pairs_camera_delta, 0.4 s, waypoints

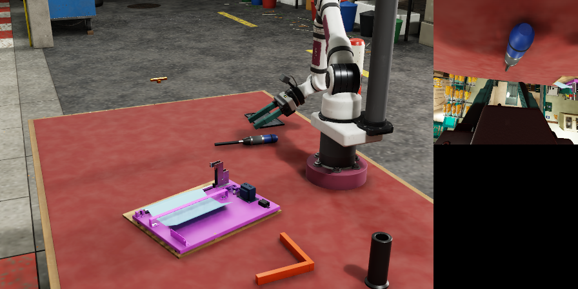R 123 -72 1780, -84 54 -1, 27 40 -88, 45. Camera 1456, -2 -92 -38

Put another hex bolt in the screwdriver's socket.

position x=-3 y=-28 z=+26 rotation rx=+10.7 ry=-17.3 rz=-6.7 grip=-3
